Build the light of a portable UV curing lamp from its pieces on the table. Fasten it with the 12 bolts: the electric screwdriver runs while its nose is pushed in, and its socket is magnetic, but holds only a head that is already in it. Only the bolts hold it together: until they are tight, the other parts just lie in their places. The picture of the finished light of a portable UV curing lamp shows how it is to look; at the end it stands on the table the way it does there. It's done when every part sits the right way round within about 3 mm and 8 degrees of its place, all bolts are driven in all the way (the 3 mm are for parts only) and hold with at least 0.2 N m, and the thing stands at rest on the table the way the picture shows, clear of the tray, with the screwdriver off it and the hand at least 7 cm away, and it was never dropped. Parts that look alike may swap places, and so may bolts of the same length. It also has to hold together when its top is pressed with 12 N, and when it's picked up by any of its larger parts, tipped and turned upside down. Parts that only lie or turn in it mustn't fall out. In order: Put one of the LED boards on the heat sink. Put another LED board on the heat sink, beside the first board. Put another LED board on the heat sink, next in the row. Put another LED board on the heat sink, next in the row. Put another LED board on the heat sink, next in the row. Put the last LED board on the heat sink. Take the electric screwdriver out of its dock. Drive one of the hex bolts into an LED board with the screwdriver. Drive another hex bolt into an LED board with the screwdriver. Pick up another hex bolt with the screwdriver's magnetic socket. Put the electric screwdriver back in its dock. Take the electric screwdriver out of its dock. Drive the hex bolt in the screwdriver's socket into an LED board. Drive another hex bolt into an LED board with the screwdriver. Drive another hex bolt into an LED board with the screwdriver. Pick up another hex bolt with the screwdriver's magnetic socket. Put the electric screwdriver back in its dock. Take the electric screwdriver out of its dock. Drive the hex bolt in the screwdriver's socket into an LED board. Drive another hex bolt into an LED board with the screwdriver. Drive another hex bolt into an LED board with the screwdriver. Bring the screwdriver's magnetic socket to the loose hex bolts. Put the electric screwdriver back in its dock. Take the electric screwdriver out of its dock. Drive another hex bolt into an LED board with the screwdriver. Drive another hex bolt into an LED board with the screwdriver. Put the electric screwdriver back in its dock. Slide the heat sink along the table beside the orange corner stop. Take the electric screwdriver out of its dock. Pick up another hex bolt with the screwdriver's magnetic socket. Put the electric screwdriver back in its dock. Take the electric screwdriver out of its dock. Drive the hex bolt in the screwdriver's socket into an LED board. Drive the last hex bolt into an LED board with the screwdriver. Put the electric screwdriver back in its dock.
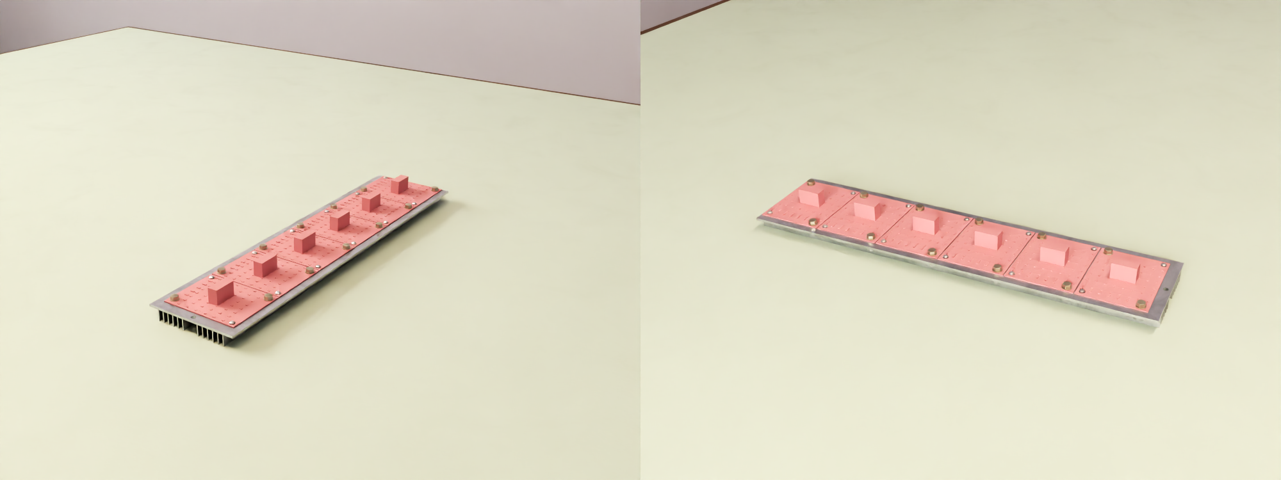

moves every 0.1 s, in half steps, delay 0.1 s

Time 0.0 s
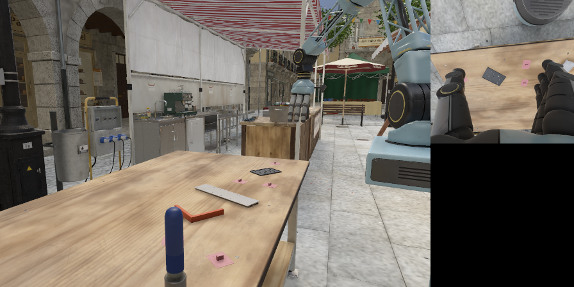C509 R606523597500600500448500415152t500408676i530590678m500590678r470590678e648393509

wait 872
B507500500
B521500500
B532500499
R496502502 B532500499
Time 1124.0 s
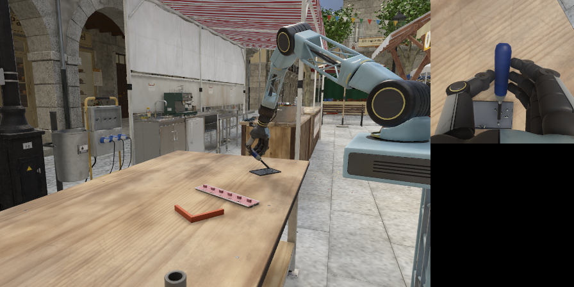C509 R559580668480592535587500550025t500474675i530523678m500522678r470522678e582442556

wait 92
Rr500486495
hold
hold
hold
hold
hold
hold
hold
hold
hold
hold
hold
hold
hold
hold
hold
hold
hold
hold
hold
hold
hold
hold
hold
hold
hold
hold
hold
hold
hold
hold
hold
hold
Rm500486495
hold
hold
hold
hold
hold
hold
hold
hold
hold
hold
hold
hold
hold
hold
hold
hold
hold
hold
hold
hold
hold
hold
hold
hold
R498498496500496500500
R490498489500490500500
R484500477500482500500
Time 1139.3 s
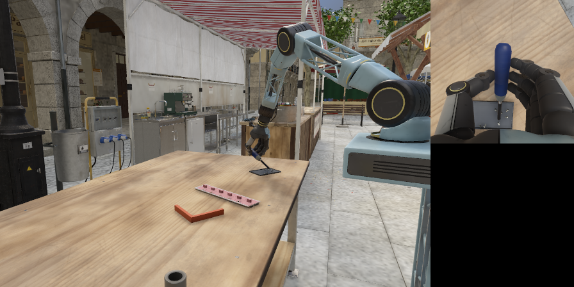C509 R558580667480592535586500551025t500474675i530523678m500522678r470522678e582442556

R477504466500472500500
R478508464500470500500
R487508472500478500500
R496508481500488500500
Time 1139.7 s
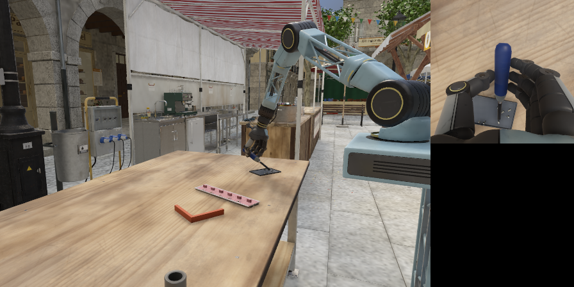C509 R554582661474591531576499565025t500474675i530523678m500522678r470522678e587439557

R502508487
R508504491
R507500493
R507498493
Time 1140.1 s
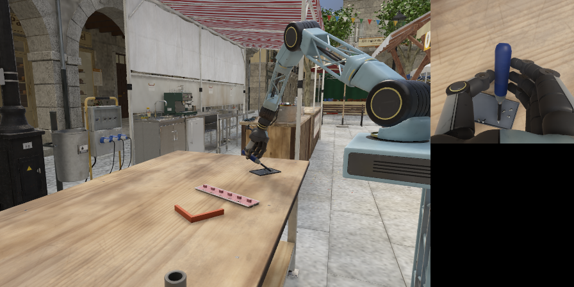C509 R554584658473591530572499569025t500474675i530523678m500522678r470522678e590438558

R508500491
R508500491
R507498493
R505500492
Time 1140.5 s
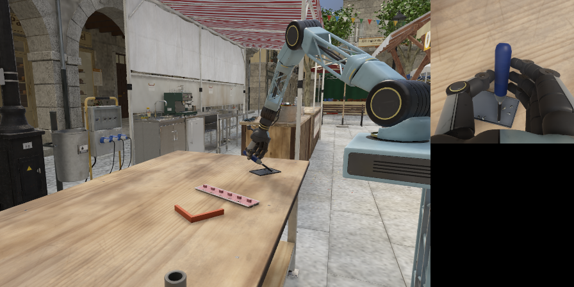C509 R555584656473592529573500569025t500474675i530523678m500522678r470522677e591437558

R504500493
R506500494
R505500496
R505502496
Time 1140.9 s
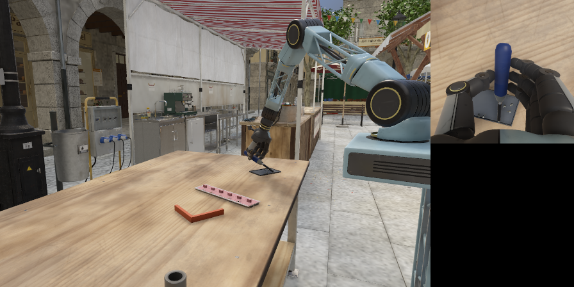C509 R557584655473592529572499569025t500474675i530523678m500522678r470522677e592436558

R504504493
R507504493
hold
hold
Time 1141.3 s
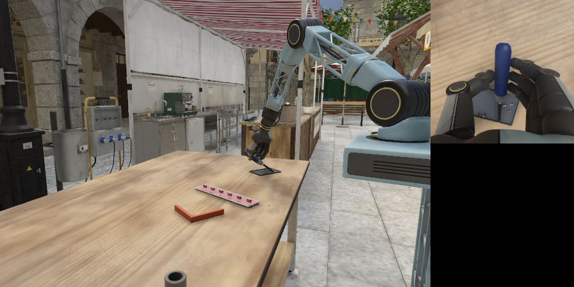C509 R557584654473592530572499569025t500474675i530523678m500522678r470522677e593436558

R505504496
Rr500485495
hold
hold
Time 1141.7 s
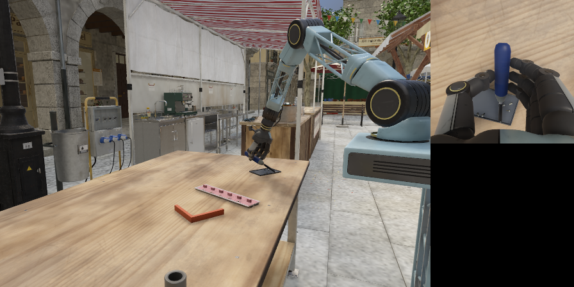C509 R558585655473592529572499569025t500474675i530522678m500523678r470523677e594436558

hold
hold
hold
hold
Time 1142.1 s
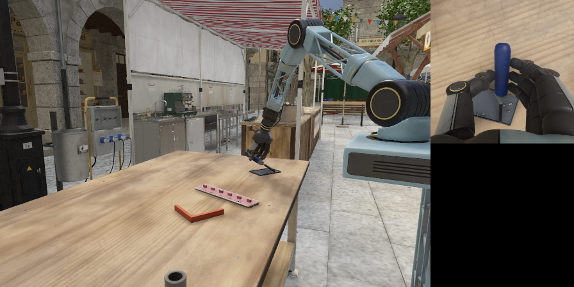C509 R558585655473592529572499569025t500474675i530522678m500523678r470523677e594436558

R502500497
R501500498
R497498501
R494494506
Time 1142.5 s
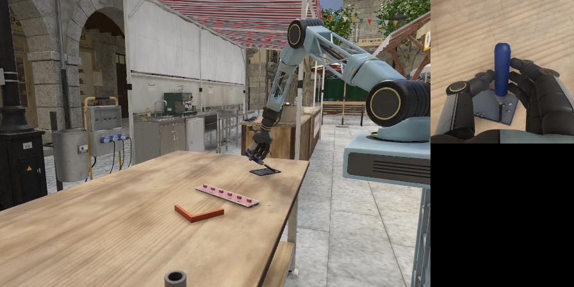C509 R558585655473592529572499569025t500474675i530522678m500523678r470523677e593436558

R489488510
R485484516
R483482518
R487484513
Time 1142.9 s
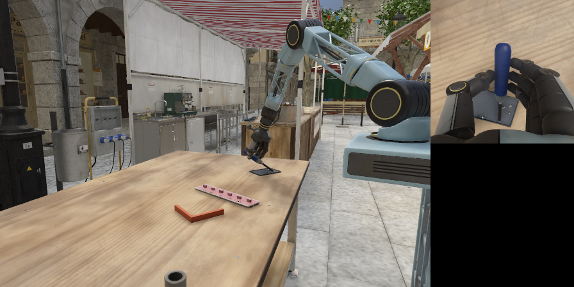C509 R555583657473592529572500569025t500474675i530522678m500522678r470522677e591437557

R491490506
hold
hold
hold
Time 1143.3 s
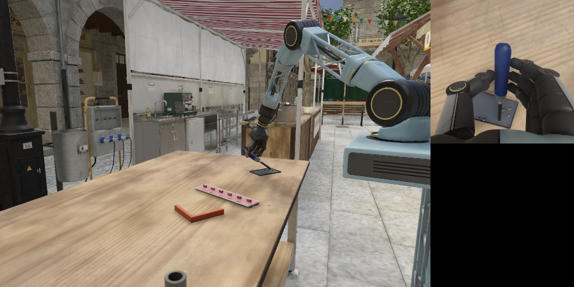C509 R553581659472591530572500569025t500474675i530522678m500522678r470522677e590437557

hold
hold
hold
hold
hold
hold
hold
hold
Ri500486495
hold
hold
Rm500487495
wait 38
Rm500487496r500486496
hold
hold
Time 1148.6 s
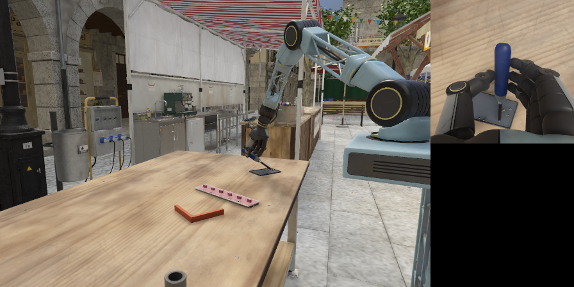C509 R553581659472591530572500569025t500474675i530522678m500522677r470523678e590437557

hold
hold
hold
hold
hold
hold
hold
Rr500485495
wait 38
Rr500485494
hold
hold
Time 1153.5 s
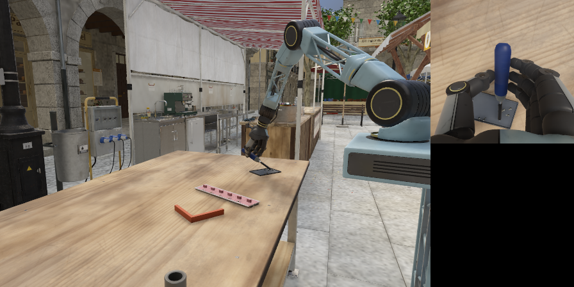C509 R553581659472591530572500569025t500474675i530522678m500522678r470522678e590437557

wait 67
Rt500524491
hold
hold
hold
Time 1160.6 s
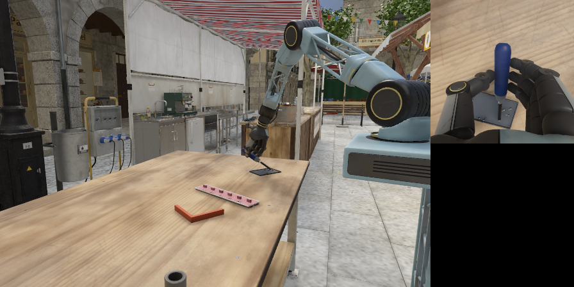C509 R553581659472591530572500569025t500474675i530522678m500522678r470522678e590437557

Rt500525490
Rr500486495
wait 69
Rm500488496
hold
hold
hold
hold
hold
hold
hold
hold
hold
hold
hold
hold
hold
hold
hold
hold
hold
hold
hold
hold
hold
hold
hold
hold
hold
hold
hold
hold
hold
hold
hold
hold
hold
R500496500
R500494500
R498484496
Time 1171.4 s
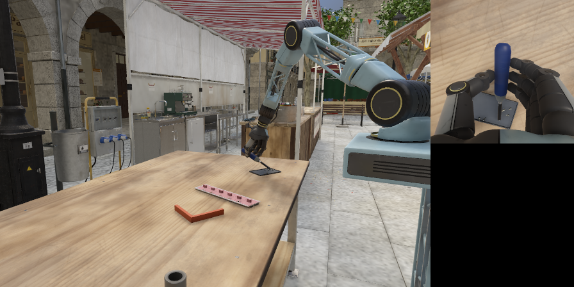C509 R553581659472591530572500569025t500474675i530522678m500522678r470522678e590437557

R492468490500498500500
R485444486500496500500
R479418481500494500500
R470406476500490500500
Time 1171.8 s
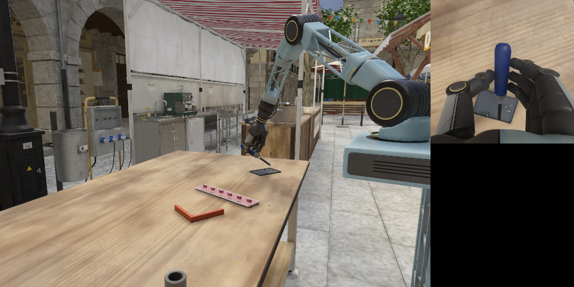C509 R551572657472591529571500570025t500474675i530522678m500522678r470522678e589433554

R463402473500488500500
R455420463500484500500
R445446449501478503500
R437470432501474503500
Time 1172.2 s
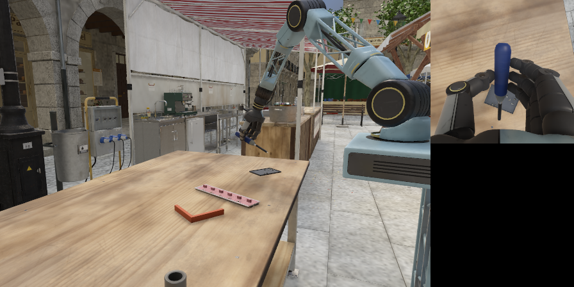C509 R542554650468591527563499577025t500474675i530522678m500522678r470522678e589422543

R430480421501472503500
R427484411502468504500
R430484411501468506500
R436490408499468504500
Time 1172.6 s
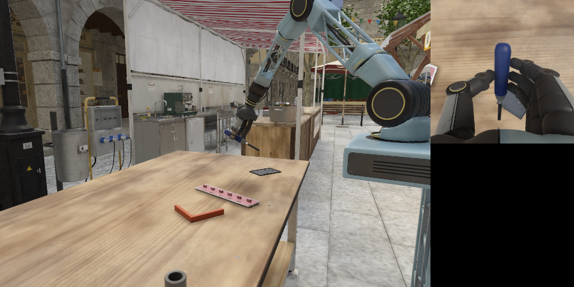C509 R527550632461589521545499589025t500474675i530522678m500522678r470522678e590415537

R438492404499466504500
R439494400499466504500
R440492406499466504500
R438492404499466504500
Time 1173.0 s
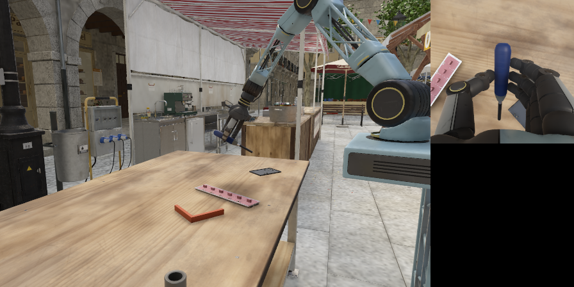C509 R513549611454588511522499598025t500474675i530522678m500522678r470522678e593411533

R439494403499466504500
R442494399498466506500
R445494394498464506500
R448494394497464505500e492494487
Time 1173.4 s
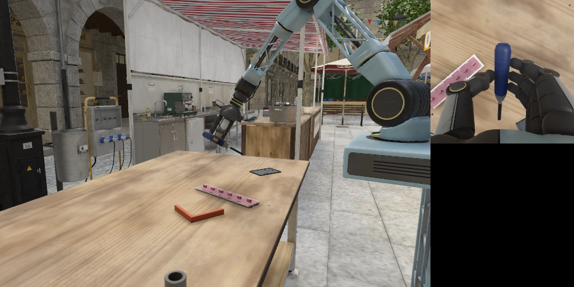C509 R500548590450586499497499600025t500474675i530522678m500522678r470522678e593409530

R449492395497464505500
R450492398497464505500
R454492398497464505500
R456492399497462505500
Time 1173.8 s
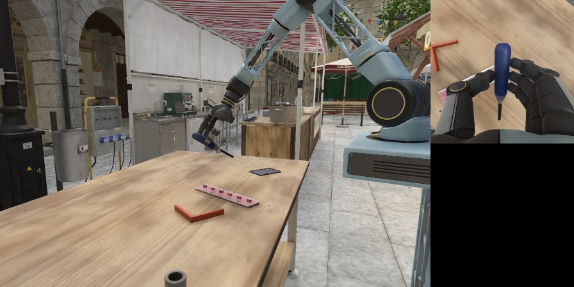C509 R489547567449584484470500595025t500474675i530522678m500522678r470522678e591408528

R458490400497460505500
R459492402497460505500
R459492399497460505500
R458490396495458504500
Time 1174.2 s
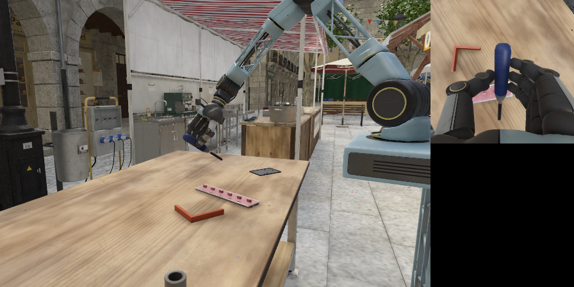C509 R480545544453582468444500583025t500474675i530522678m500522678r470522678e588409527

R460490393495456504500
R463492392495456504500
R463490392495454504500
R464490395493454503500
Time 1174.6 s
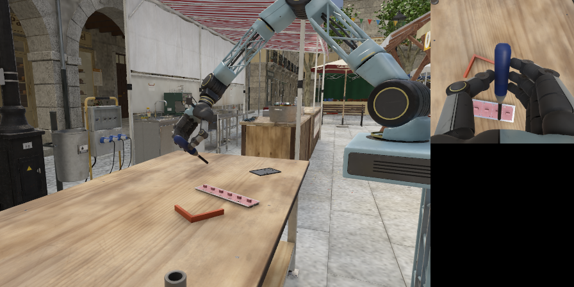C509 R472544521464580452420500560025t500474675i530522678m500522678r470522678e581412526

R467494397493454503500
R472496400491458503500
R479496405488462504500
R492492406488468504500
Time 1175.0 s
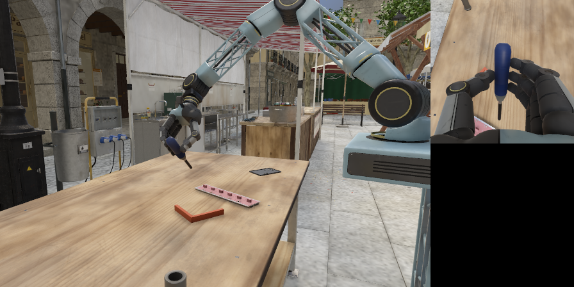C509 R466542498480576438405500531025t500474675i530522678m500522678r470522678e570418525

R506486403485476505500
R517480398482482502500
R520480403480484501500
R521482406480484501500
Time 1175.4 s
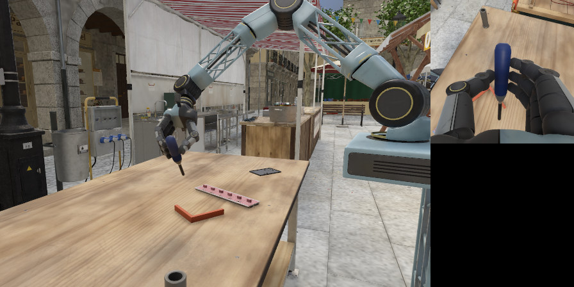C509 R467539477491568427401500513025t500474675i530522678m500522678r470522678e566422524

R522482404480486501500e488510497
R518482407480486501500
R514486406480484501500
R510490408478484500500
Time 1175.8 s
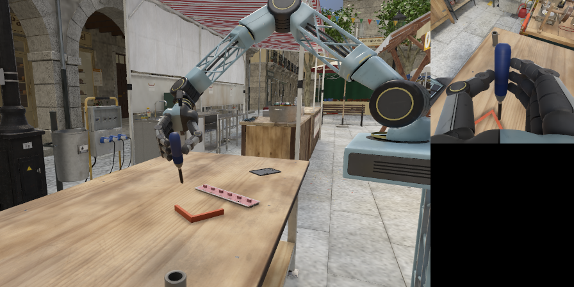C509 R472536456499557418400500502025t500474675i530522678m500522678r470522678e563424524

R512492410479484498500
R513492411481486500500
R515490407479486498500
R513492411481484497500
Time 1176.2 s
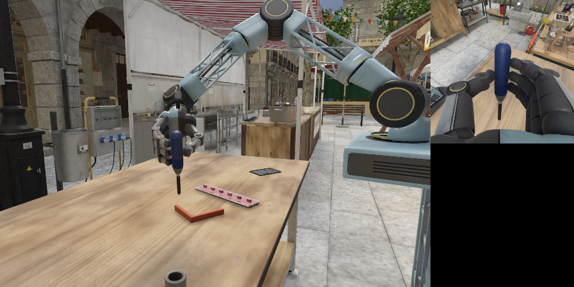C509 R475534436509544411400500490025t500474675i530522678m500522678r470522678e556431524

R509492417481484497500
R507492416481486497500
R507494413481486497500
R504496410482486495500
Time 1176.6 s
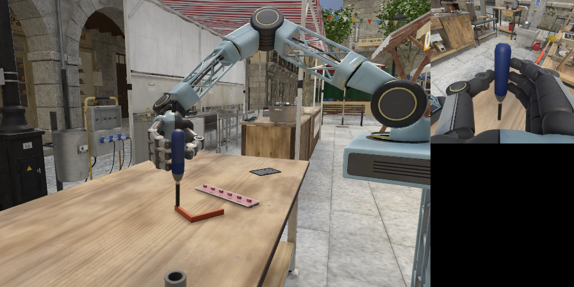C509 R477532417521531407402501478025t500474675i530522678m500522678r470522678e547440522

R503498408482484495500
R500498409480484494500
R497498410480486494500e445560457
R497500410483486493500
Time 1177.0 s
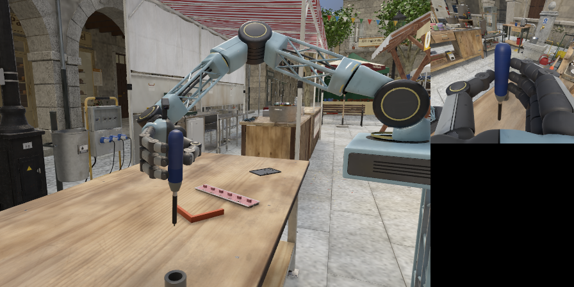C509 R477532397533517407406501467025t500474675i530522678m500522678r470522678e535453515

R498502408483486493500
R498506412483488493500
R498506422486490493500
R502508439489492495500i500486495
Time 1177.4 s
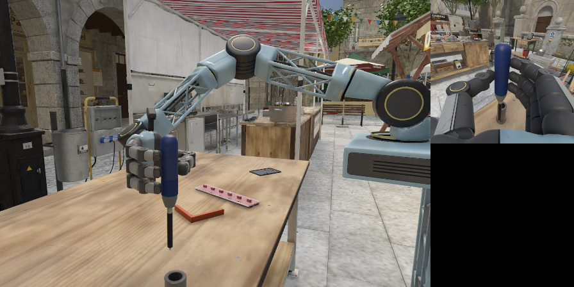C509 R477532378543504410410501457025t500474675i530522678m500522678r470522678e524466504

R507510457492494497500
R508508474495498497500
R506502487
R502500497
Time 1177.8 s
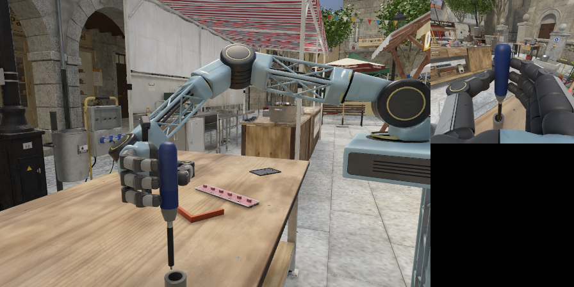C509 R478534369547498412412501453025t500474675i530522678m500522678r470522678e519475497

R502500501
hold
hold
hold
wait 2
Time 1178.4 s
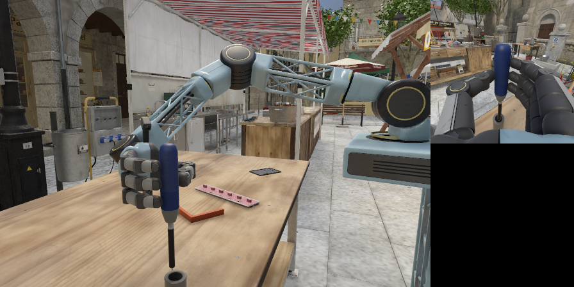C509 R478535369547498411411501453025t500474675i530522678m500522678r470522678e519475497

hold
hold
hold
hold
hold
hold
hold
R500498500
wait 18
R503500499
R507506497
R510516492
R509530489
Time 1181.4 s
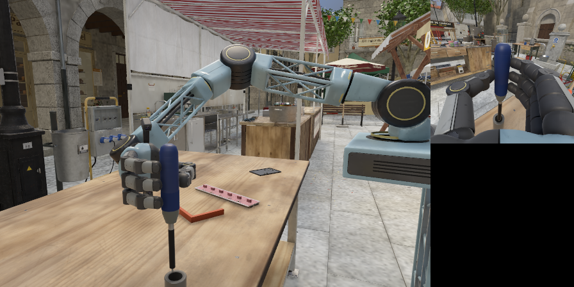C509 R479535369546498411411501453025t500474675i530522678m500522678r470522678e519476497

R505550492
R504566498
R503574499
R504570498
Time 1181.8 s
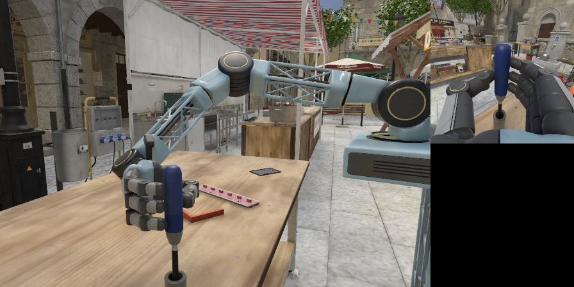C509 R480546367547498412412501453025t500474675i530522678m500522678r470522678e517483495

R504556498
R501542498
R499530502
R499520502
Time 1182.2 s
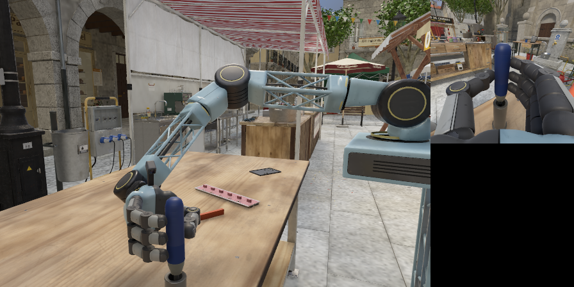C509 R481558367547498412412501453025t500474675i530522678m500522678r470522678e515492493

R499510502
R500504500r500487496
hold
hold
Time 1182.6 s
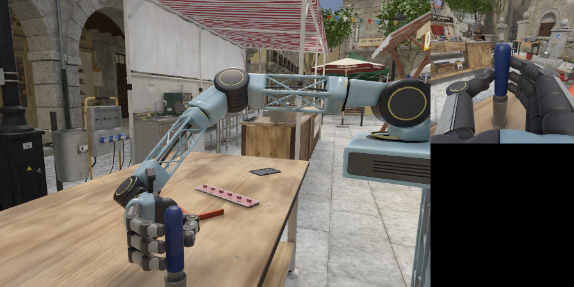C509 R480562367547498412412501453025t500474675i530522678m500522678r470522678e515494493

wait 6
R500500500t500519493i500489496m500491497r500490497
Rt500507498i500496499m500497499r500497499
Rt500499500i500501500m500501500r500501500
hold
Rt500499500i500501500m500501500r500501500
Ri500501500m500501500r500501500
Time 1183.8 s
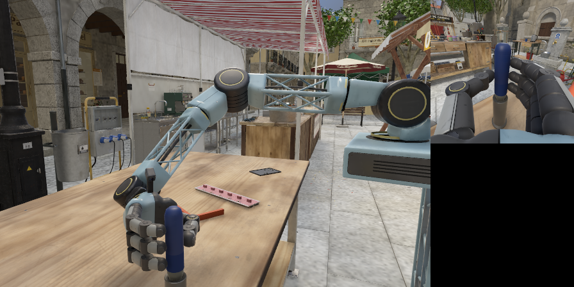C509 R480562367547498412412501453030t500471676i530524678m500524678r470524678e515494493

Rt500498500i500503500m500503500r500503500
Rt500493500i500508500m500507500r500508500
Rt500491500m500507500
Rt500494500m500506500
Rt500499500
Rr500501500
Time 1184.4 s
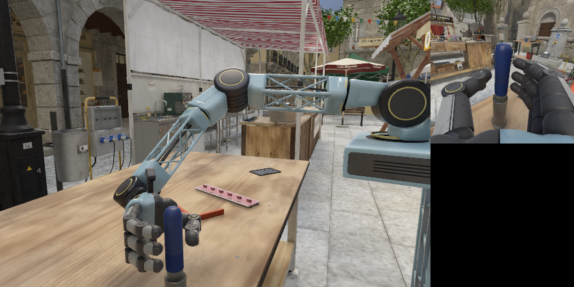C509 R480562367547498412412501453044t500464676i530531679m500531678r470531678e515494493

hold
hold
hold
hold
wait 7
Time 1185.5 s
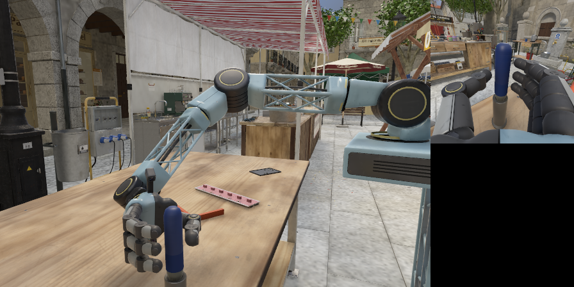C509 R480562367547498412412501453044t500465676i530532679m500532678r470532678e515494493

hold
hold
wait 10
R500500500502500501500
hold
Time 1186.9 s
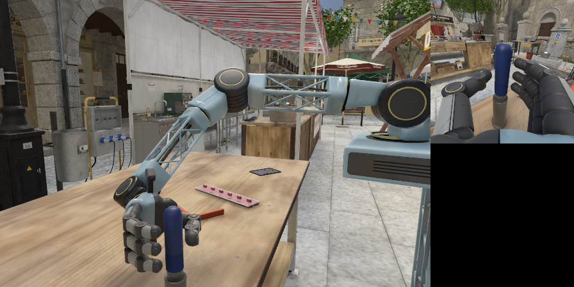C509 R480562367547498412412501453044t500465676i530532679m500532678r470532678e515494493

R500500500503500502500
hold
R500500500
hold
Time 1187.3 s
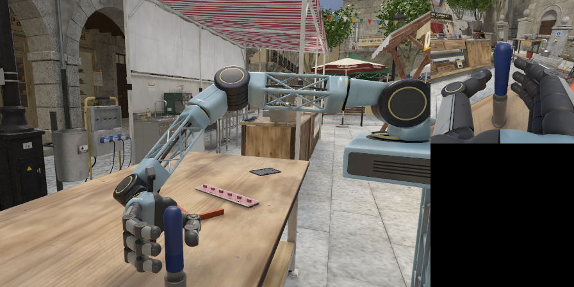C509 R480562367547500412412501453044t500465676i530532679m500532678r470532678e515493493

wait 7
R503500499
Rt500503500i500496499m500497500r500497500
Rt500506500i500493499m500494500r500494500
Rt500509500i500490500m500491500r500491500
